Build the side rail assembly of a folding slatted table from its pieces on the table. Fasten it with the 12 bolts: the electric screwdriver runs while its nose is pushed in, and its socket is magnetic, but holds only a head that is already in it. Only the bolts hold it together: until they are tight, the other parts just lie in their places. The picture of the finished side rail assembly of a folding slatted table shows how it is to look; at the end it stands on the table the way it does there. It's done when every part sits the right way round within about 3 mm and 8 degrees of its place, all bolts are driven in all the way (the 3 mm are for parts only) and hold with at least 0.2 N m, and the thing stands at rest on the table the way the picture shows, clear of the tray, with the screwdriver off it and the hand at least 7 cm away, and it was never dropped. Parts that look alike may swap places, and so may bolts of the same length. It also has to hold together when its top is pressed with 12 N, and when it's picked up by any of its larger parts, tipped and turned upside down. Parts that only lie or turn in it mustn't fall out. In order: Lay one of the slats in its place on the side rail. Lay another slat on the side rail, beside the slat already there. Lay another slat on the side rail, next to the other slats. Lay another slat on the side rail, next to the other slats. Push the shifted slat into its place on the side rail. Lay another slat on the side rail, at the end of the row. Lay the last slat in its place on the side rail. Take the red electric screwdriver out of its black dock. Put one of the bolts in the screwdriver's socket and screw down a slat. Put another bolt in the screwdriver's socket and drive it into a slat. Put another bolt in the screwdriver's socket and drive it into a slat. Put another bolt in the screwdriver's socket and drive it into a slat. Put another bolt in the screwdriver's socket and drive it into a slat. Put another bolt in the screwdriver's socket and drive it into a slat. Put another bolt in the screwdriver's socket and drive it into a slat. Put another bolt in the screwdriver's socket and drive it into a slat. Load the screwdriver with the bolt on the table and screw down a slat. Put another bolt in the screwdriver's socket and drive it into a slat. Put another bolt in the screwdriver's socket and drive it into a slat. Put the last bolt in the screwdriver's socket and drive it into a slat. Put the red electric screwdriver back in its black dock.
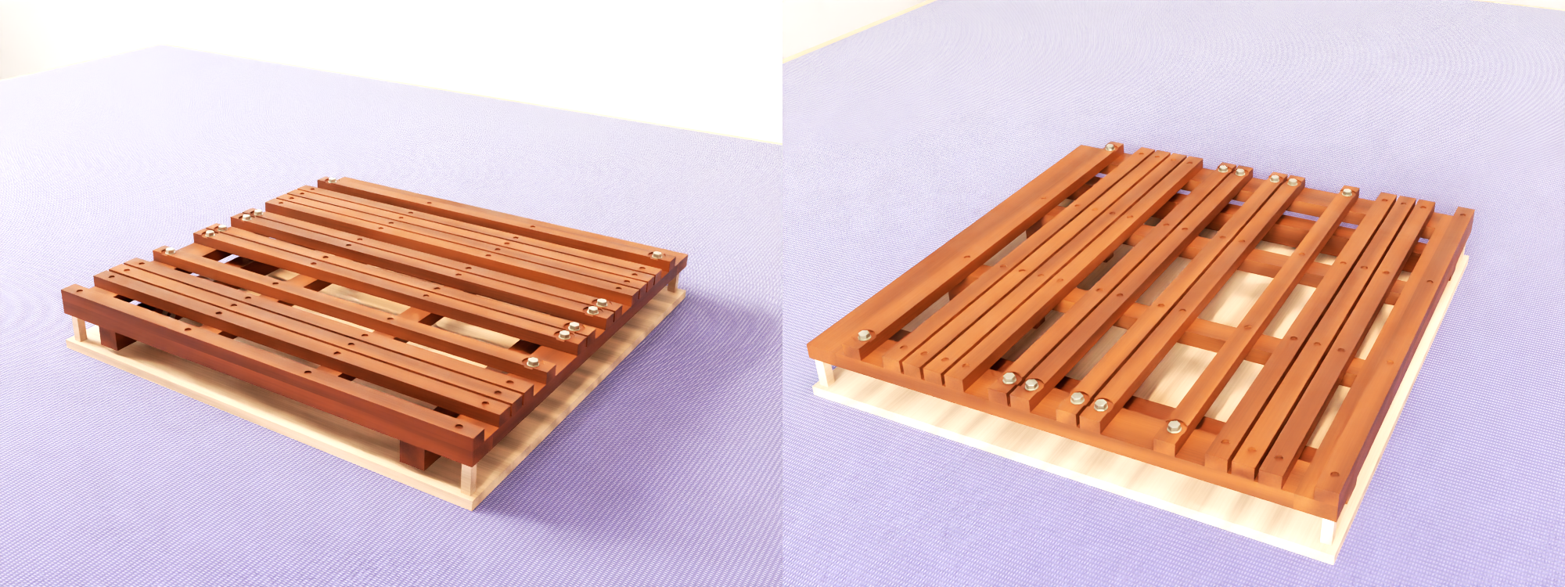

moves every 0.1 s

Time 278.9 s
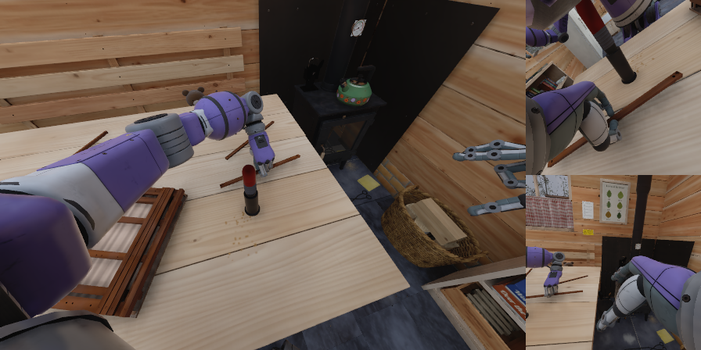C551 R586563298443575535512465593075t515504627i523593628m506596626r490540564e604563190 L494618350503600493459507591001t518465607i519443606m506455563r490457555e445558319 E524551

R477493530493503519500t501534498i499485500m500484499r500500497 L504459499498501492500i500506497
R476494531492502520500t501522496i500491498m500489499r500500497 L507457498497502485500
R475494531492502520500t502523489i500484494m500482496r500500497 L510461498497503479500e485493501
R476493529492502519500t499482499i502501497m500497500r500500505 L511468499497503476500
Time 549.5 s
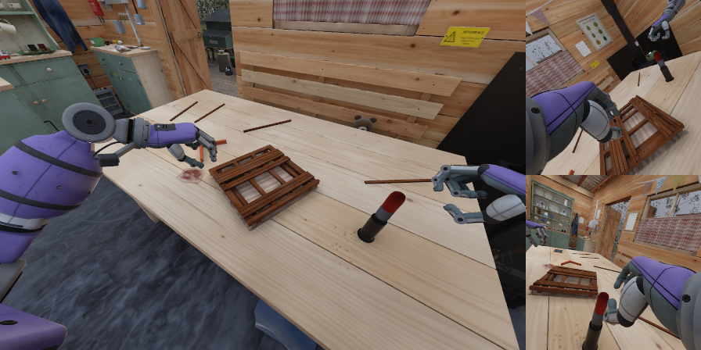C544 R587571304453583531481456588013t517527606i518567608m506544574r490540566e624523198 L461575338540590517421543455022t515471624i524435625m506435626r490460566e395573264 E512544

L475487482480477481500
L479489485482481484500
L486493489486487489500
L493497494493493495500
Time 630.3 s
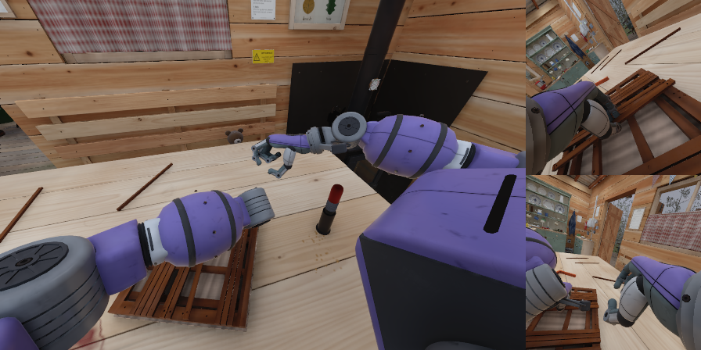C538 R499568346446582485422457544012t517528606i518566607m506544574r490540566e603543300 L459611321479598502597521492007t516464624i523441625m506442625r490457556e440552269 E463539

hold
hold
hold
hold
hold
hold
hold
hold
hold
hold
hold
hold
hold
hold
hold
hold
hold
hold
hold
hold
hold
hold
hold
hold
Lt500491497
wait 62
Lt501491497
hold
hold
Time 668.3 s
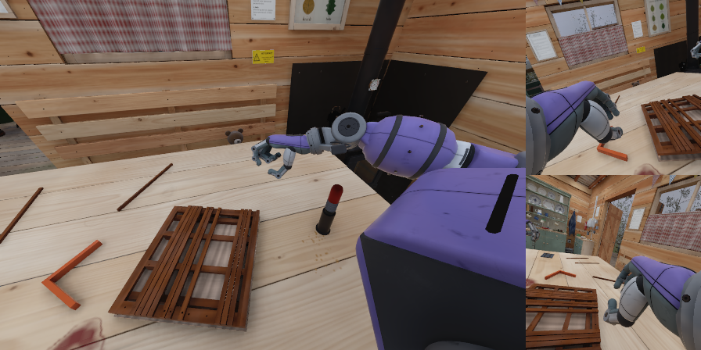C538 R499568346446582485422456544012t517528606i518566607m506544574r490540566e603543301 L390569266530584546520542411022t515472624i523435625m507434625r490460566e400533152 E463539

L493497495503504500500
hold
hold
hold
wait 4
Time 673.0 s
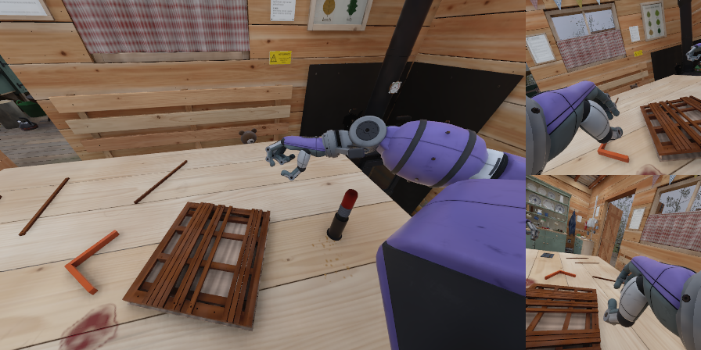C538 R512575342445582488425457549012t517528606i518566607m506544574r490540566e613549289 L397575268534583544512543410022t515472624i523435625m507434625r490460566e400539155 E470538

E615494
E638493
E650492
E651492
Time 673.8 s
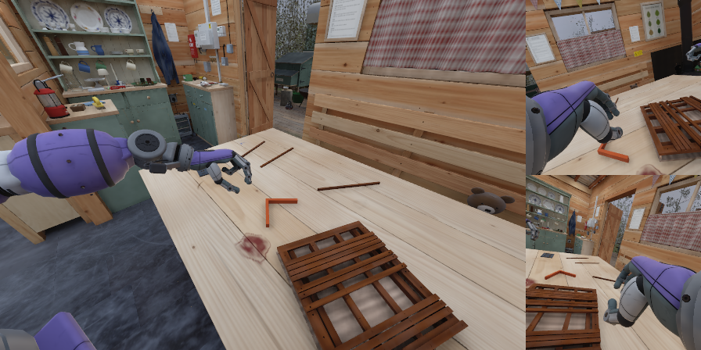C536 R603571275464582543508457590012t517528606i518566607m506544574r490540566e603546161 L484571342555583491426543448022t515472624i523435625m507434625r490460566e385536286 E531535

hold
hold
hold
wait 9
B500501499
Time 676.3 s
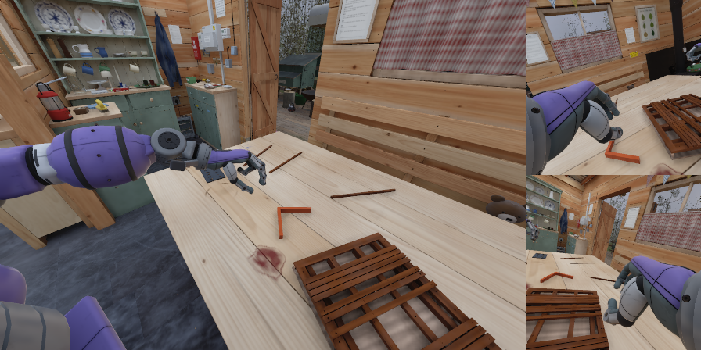C535 R607571265468582547517456588012t517528606i518566607m506544574r490540566e597545152 L495571343554583485422543455022t515472624i523435625m507434625r490460566e391535297 E534535

B506529481
B506531480
B507532478
B507533478
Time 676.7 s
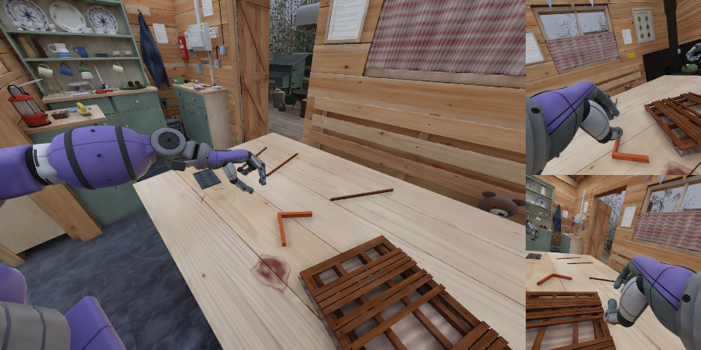C534 R607570266468582547517456588012t517528606i518566607m506544574r490540566e597545152 L495570344554583485422543455022t515472624i523435625m507434625r490460566e391535298 E534535

B507534477
B507536476
B508538474
B508538475
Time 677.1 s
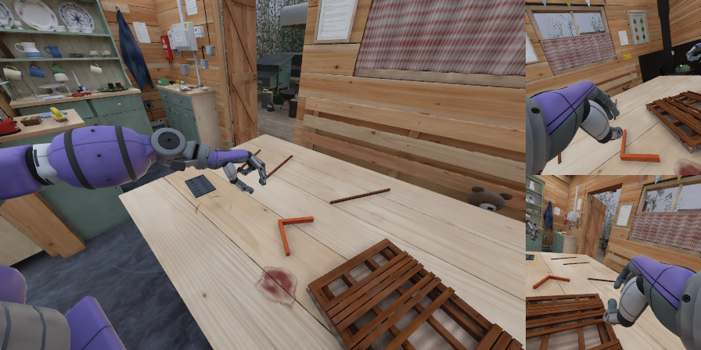C535 R604569268468582546516456589012t517528606i518566607m506544574r490540566e595543154 L491569345554583486422543454022t515472624i523435625m507434625r490460566e388533298 E534535

B508539474
B508540473
B509541472
B509541472
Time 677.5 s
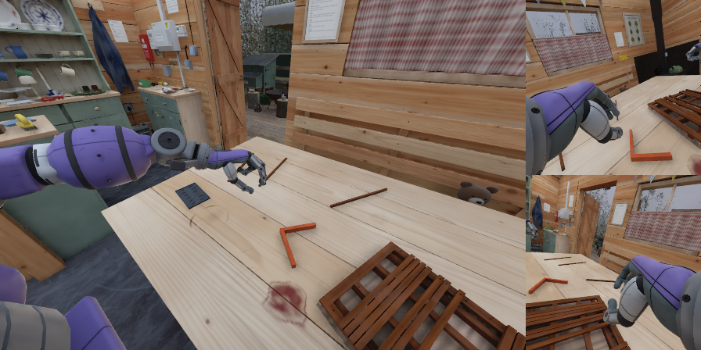C535 R608571265467582546516456589012t517528606i518566607m506544574r490540566e597546152 L495571342554583486422543454022t515472624i523435625m507434625r490460566e391536297 E534535

B509541473
B508541473
B508541473
B509542472
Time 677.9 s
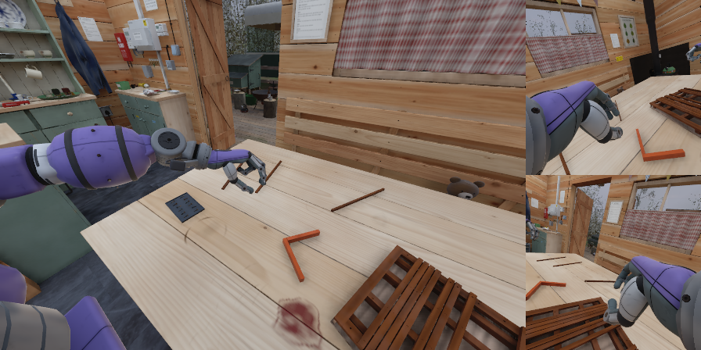C536 R606574262468582547517456588012t517528606i518566607m506544574r490540566e595549149 L494574340554583485422543455022t515472624i523435625m507434625r490460566e390538294 E534535

B509541472
B509541472
B509541473
B508540474
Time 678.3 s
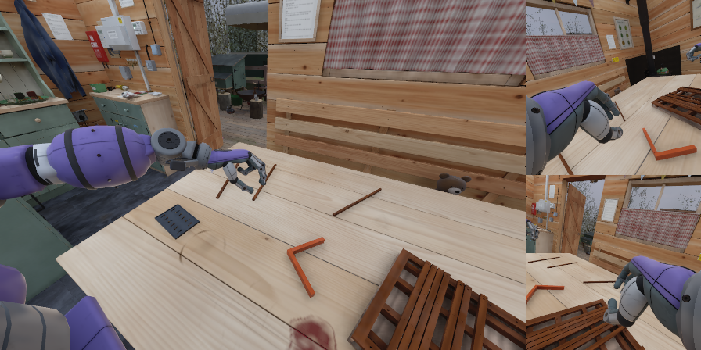C535 R608577270468582546516456589012t517528606i518566607m506544574r490540566e599551156 L495577347554583486422543454022t515472624i523435625m507434625r490460566e391541300 E534535

B508538474
B508538474
B508537475
B507535476
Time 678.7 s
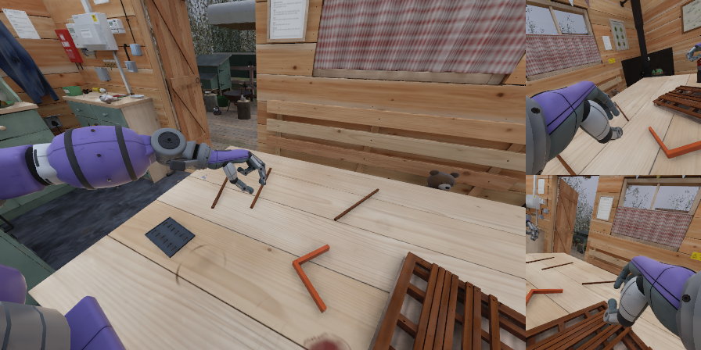C535 R603570265468582547517456588012t517528606i518566607m506544574r490540566e593545151 L491570343554583485422543455022t515472624i523435625m507434625r490460566e387534297 E534535

B507535477
B507533478
B506531479
B506530480
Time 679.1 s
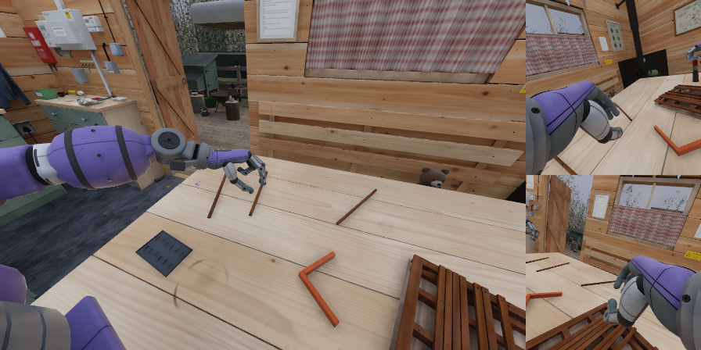C536 R606571266468582546516457589012t517528606i518566607m506544574r490540566e597545152 L494571343554583486422543454022t515472624i523435625m507434625r490460566e390535296 E534535

B506528481
B505526482
B505524484
B504522485
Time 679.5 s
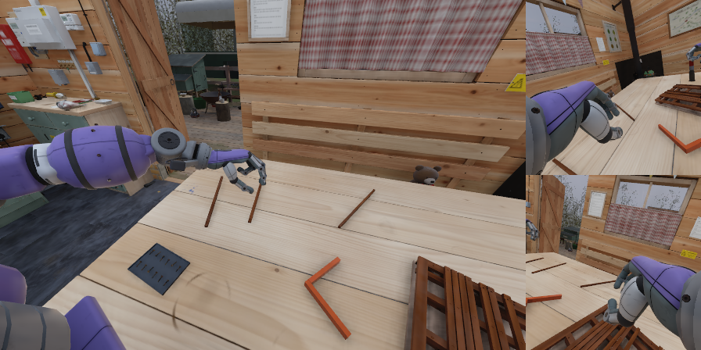C535 R608571266468582546516457589012t517528606i518566607m506544574r490540566e599546152 L495572343554583486422543454022t515472624i523435625m507434625r490460566e391536296 E534535

B504521486
B504519487
B503517489
B503514491
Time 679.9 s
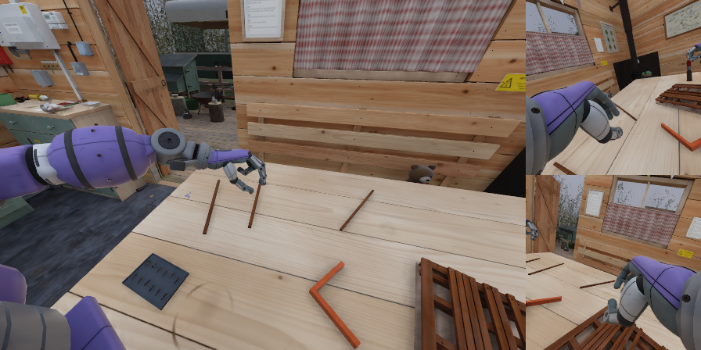C535 R612572266467583546515457589012t517528606i518566607m506544574r490540566e604547152 L498573342554583486423543453022t515472624i523435625m507434625r490460566e395537293 E534535

B502512492
B502509494
B501507495
B501505497
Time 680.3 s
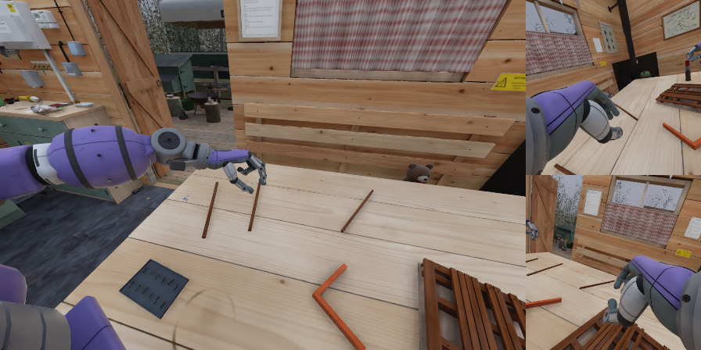C535 R610572265467583546515457589012t517528606i518566607m506544574r490540566e602546151 L496572341554583487423543453022t515472624i523435625m507434625r490460566e393536293 E534535

hold
hold
hold
hold
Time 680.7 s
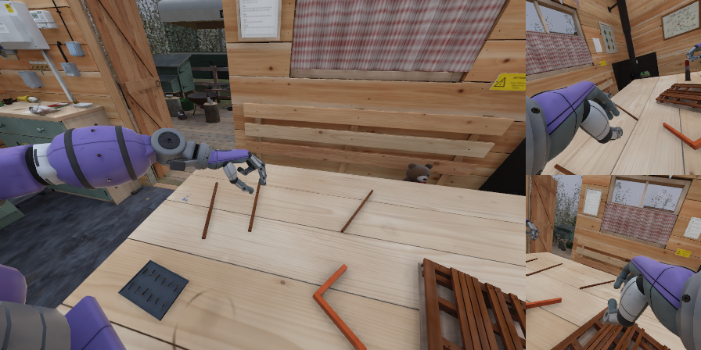C535 R610572265467582546515457589012t517528606i518566607m506544574r490540566e602546151 L496572341554583487423543453022t515472624i523435625m507434625r490460566e393536292 E534535

hold
hold
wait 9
R500503500e499508501 L500503500
R500510500e498523502 L500510500
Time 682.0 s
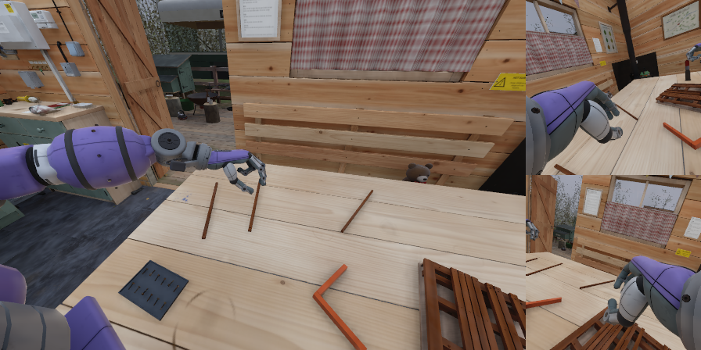C535 R610573265467582546515456589012t517528606i518566607m506544574r490540566e602547152 L496573341554583487423543453022t515472624i523435625m507434625r490460566e393536292 E534535

R500518500e497538503 L500518500
R500525500e496548505 L500524500499500500500
R500527500500500500500e496551506 L500527500
R500531500e495554507 L500531500
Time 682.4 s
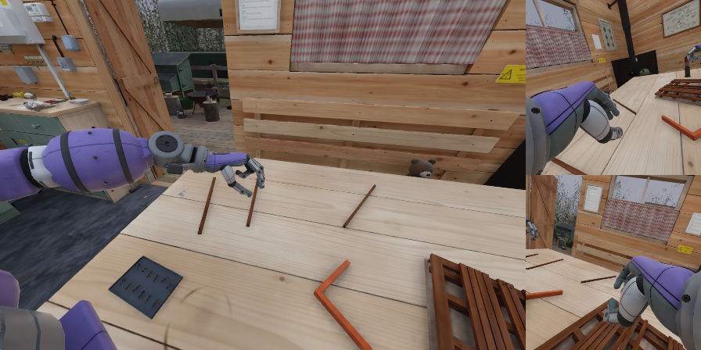C535 R604576268467583546515457589012t517528606i518566607m506544574r490540566e594558156 L490576344554583486423542453022t515472624i523435625m507434625r490460566e388537296 E534535

R500532500e496554507 L500532500
R500531500e497550506 L500531500
R500527500e499545506 L500528500
R500521500e501538505 L500521500501500500500e502508502
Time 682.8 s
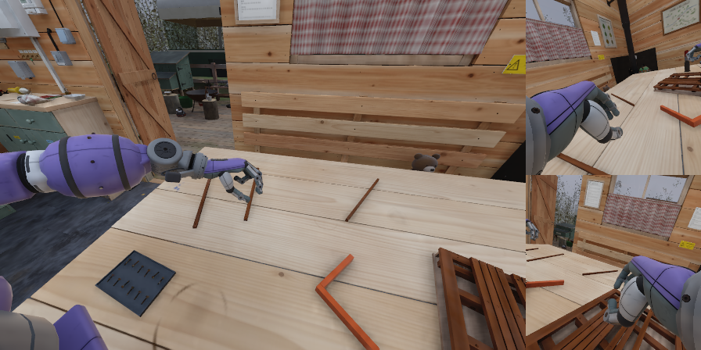C536 R605577264467583545514457589012t517528606i518566607m506544574r490540566e593567155 L491577339554583486423543452022t515472624i523435625m507434625r490460566e389535290 E534535

R499514500e502530504 L500514500
Re502521503 Le501495501
hold
hold
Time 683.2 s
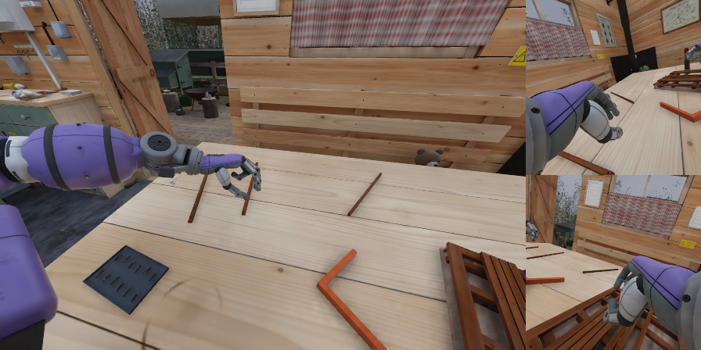C535 R603574261467583546516457589012t517528606i518566607m506544574r490540566e589571154 L490574337554583486422543454022t515472624i523435625m507434625r490460566e387531290 E534535

hold
hold
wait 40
Li500499500
Lt500505502i500493502m499505497
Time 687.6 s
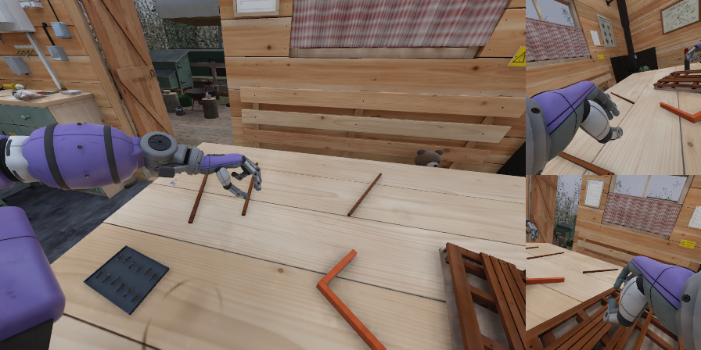C535 R603574261467583546516457589012t517528606i518566607m506544574r490540566e589571154 L490575337554583486422543454022t515472624i523434626m507434625r490460566e387531291 E534535

Lt500518503i498479503m498517484
Lt500531501i497468500m499522466
Lt500533497i493469496m501515461
Lt500524496i494480495m501504470
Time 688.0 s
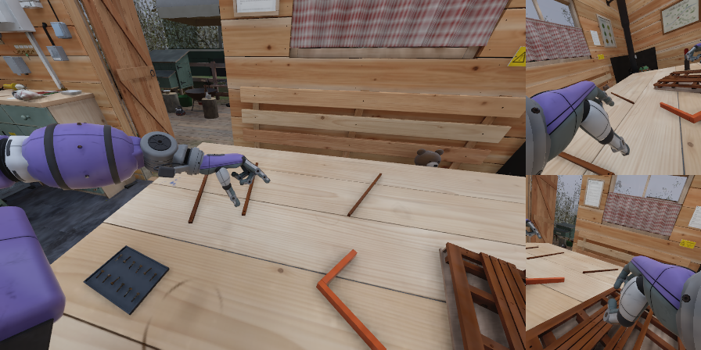C535 R603574261467583546516457589012t517528606i518566607m506544574r490540566e589571154 L490575337554583486422543454061t515504625i518400626m506457587r490460566e387531291 E534535

Li495491497m501500484
Li498497499m500500492
hold
hold
hold
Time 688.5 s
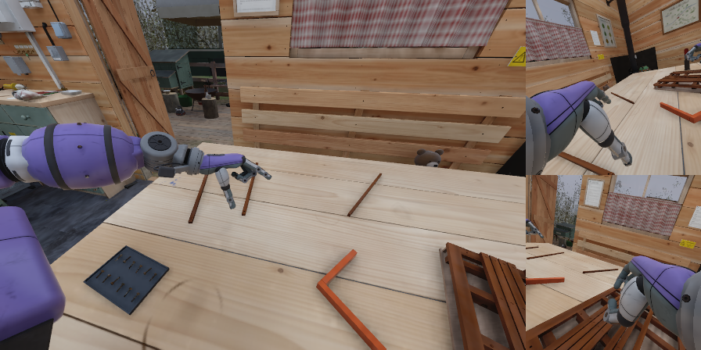C535 R603574261467583546516457589012t517528606i518566607m506544574r490540566e589571154 L490575337554583486422543454072t515512623i515395624m506456575r490460566e387531291 E534535

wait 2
L500500501t501498501i500508502
L499501508502503502500t500493502i499514502
L499502517505506505500t500489501i500516497
L500504525508508508500t500487501i500512494
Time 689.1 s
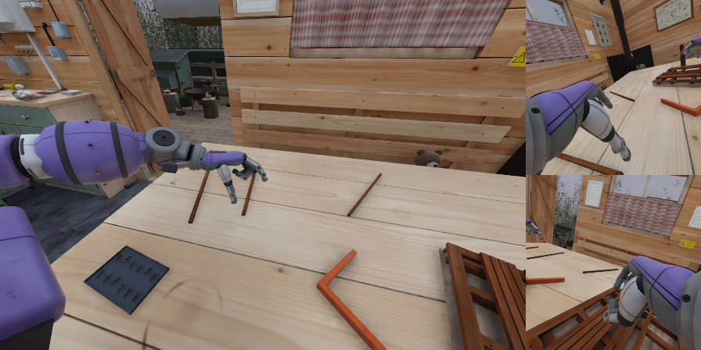C535 R601574259467583546515457589012t517528606i518566607m506544574r490540566e588571152 L487575340550586487418541460056t515505625i515411624m506456575r490460566e387532290 E534535

L500504530509510510500t500490500i500510486
L500504532508511510500i501511485
L500504532508511510500t500498497i501510489
L501504532508511510500t501495493i502510496
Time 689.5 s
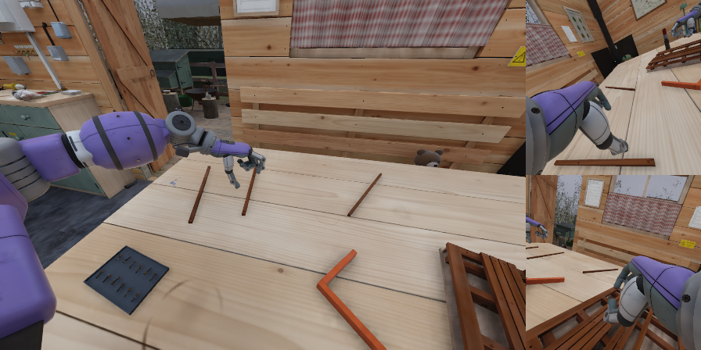C535 R603574261467583546516457589012t517528606i518566607m506544574r490540566e589571154 L489577355535593491408532479040t515496624i516425608m506456575r490460566e397539303 E534535

L500505532508511511500t501489485
L500506534507511511500t501489484i501505500
L499507534506511511500t500490488i500505500
L500508533506512511500t500491495
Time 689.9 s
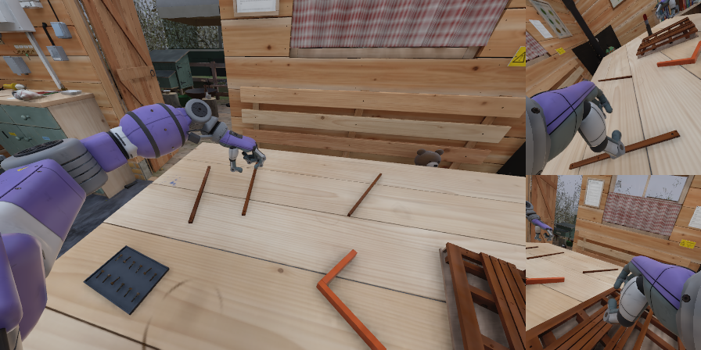C535 R603574261467583546516457589012t517528606i518566607m506544574r490540566e589571154 L488580370519598495402519497023t516482607i517432608m506456575r490460566e411544314 E534535

L500511531506512511500t501490499
L500520524504509509500t500496499i501505498m500500499r500500499
L500529517503506507500t501491496i502512494m500500497r500500497
L500534509502504504500t502483493i504518490m500500497e514506505
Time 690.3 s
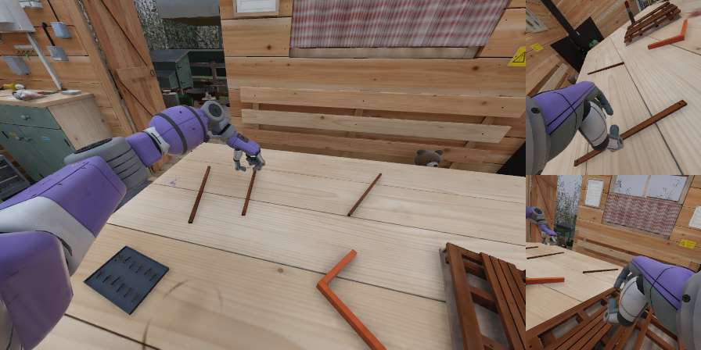C535 R603574261467583546516457589012t517528606i518566607m506544574r490540566e589571154 L487590379507600498401507510008t517472605i519441604m506457572r490460564e426547321 E534535

L500532503t502485495i503512494m500500497r500500497
L499527500t500504502i497489505m500500502r500500502
L499521500t499510505i497485508m500500503
L500514500t499510504i497487506
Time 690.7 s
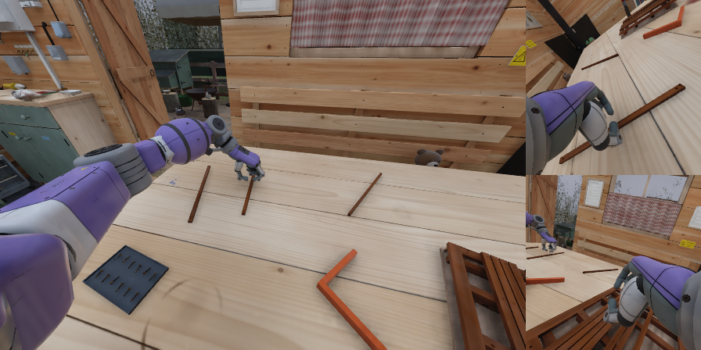C535 R603574261467583546515457589012t517528606i518566607m506544574r490540566e590571154 L487600379507600499401507511009t517470605i518436607m506457574r490460565e427549321 E534535

hold
Li499499500
hold
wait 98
L500501500
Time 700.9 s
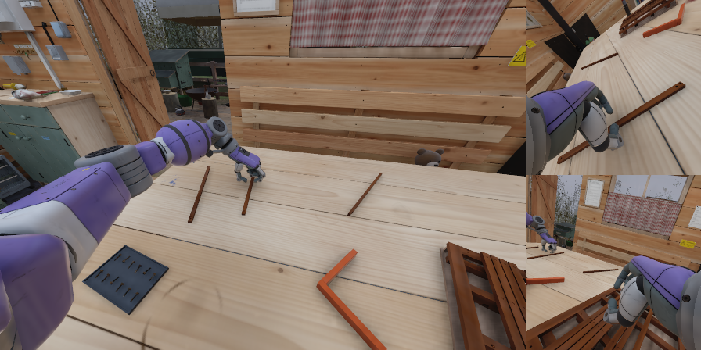C535 R603574261467583546516457589012t517528606i518566607m506544574r490540566e589571154 L487600379507600499401507511012t517473606i517434608m506456574r490460566e427550321 E534535

L500503500
L500505500
L500506500
L500506500
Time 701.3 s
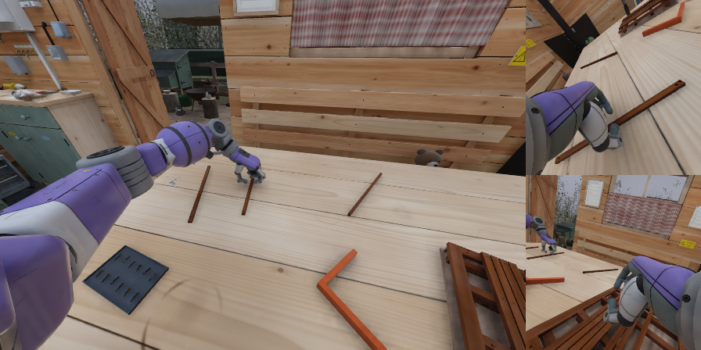C535 R603574261467583546516457589012t517528606i518566607m506544574r490540566e589571154 L487602379507600499401507511012t517473606i517434608m506456574r490460566e428551321 E534535

L501506501
L501506501
L500506500
L500506500
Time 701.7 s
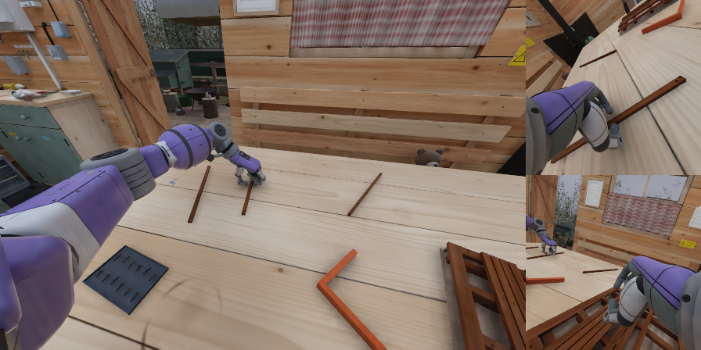C535 R603574261467583546516457589012t517528606i518566607m506544574r490540566e589571154 L487605379507600499401507511012t517473606i517434608m506456574r490460566e428552321 E534535

L500505500
L501506500
L501506499
L500500500
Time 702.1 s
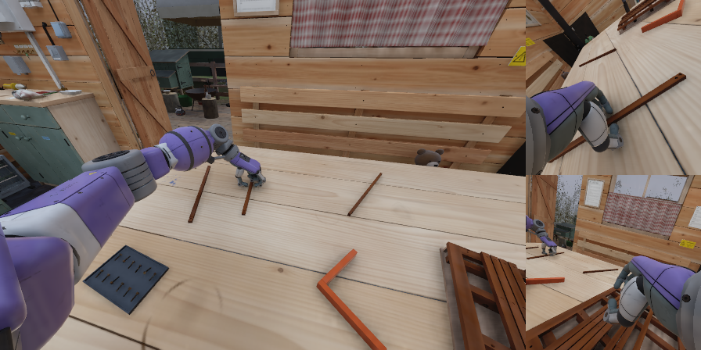C535 R603574261467583546515457589012t517528606i518566607m506544574r490540566e590571154 L487606379507600499401507511012t517472605i517434608m506456574r490460566e429553321 E534535

hold
hold
L500500499
hold
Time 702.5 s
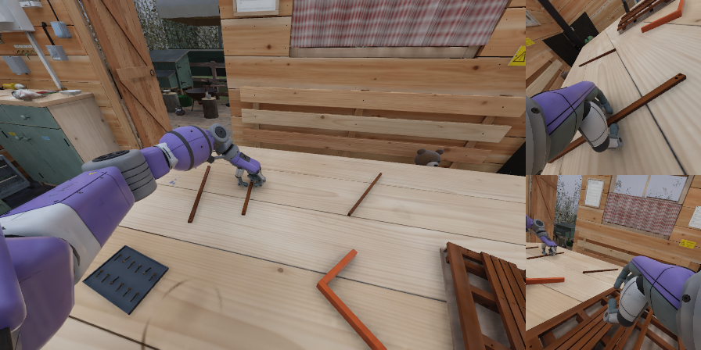C535 R603574261467583546516457589012t517528606i518566607m506544574r490540566e589571154 L487606379507600499401507511012t517473606i517434608m506456574r490460566e429552321 E534535

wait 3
Lt501500501
hold
Lt500499501
Lt500497499i500503499m500500499
L500501500t501495498i501505498m500500497r500500497
L500502500t501493497i501507497
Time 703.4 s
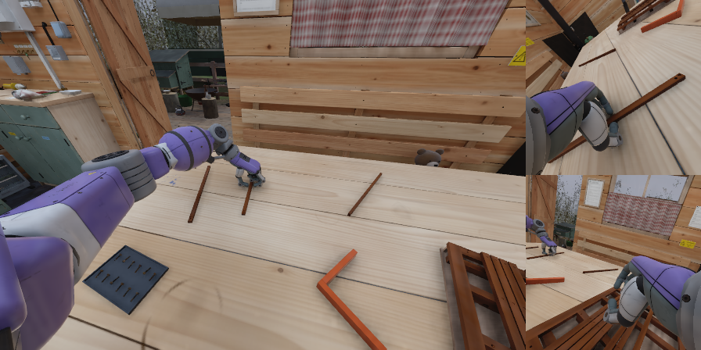C535 R603574261467583546516457589012t517528606i518566607m506544574r490540566e589571154 L487606379507600499401507511009t517470606i518436607m506457573r490460565e429553321 E534535

Lt501496499i501504499m500500497r500500497
L500501500t500496499i500504499m500500497r500500497
L500502500t500499500i500502500m500500497
L501504500t500496499i501504499m500500497r500500497
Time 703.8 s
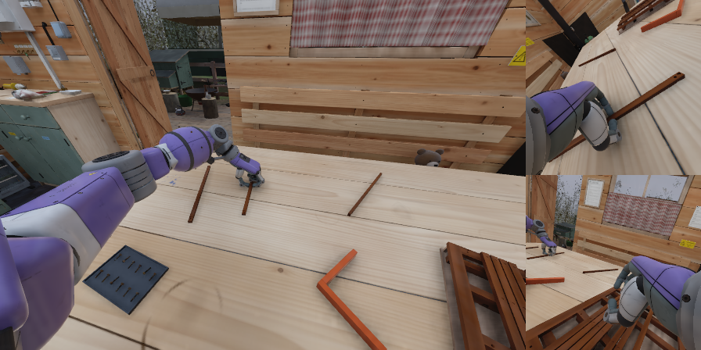C535 R603574261467583546516457589012t517528606i518566607m506544574r490540566e589571154 L487607379507600499401507511001t518465604i518441605m506457569r490460561e429553321 E534535

L501505500m500500497r500499497
Lt500495499i501505499m500500497
Lm500500497r500499497
Lr500499498
